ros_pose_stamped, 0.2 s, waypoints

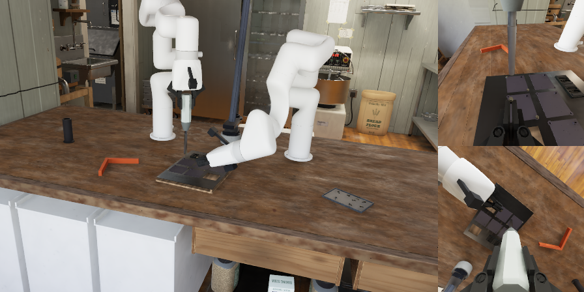R 456 -66 293, 0 1 -100, 54 -84 -1, 34. L 472 11 85, -18 -88 -44, -98 20 0, 2. Camera 1653 373 604, -91 -24 -35, -27 96 5
right_pose: {position: {x: 0.4558, y: -0.0661, z: 0.2926}, orientation: {x: -0.959, y: -0.282, z: 0.001, w: 0.004}}
right_gripper: {position: 0.0336}
left_pose: {position: {x: 0.4720, y: 0.0107, z: 0.0854}, orientation: {x: 0.538, y: -0.658, z: 0.333, w: 0.409}}
left_gripper: {position: 0.0019}

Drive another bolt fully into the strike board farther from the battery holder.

right_pose: {position: {x: 0.4558, y: -0.0662, z: 0.2938}, orientation: {x: -0.960, y: -0.282, z: 0.001, w: 0.004}}
right_gripper: {position: 0.0000}
left_pose: {position: {x: 0.4719, y: -0.0169, z: 0.0704}, orientation: {x: 0.527, y: -0.649, z: 0.346, w: 0.426}}
left_gripper: {position: 0.0000}
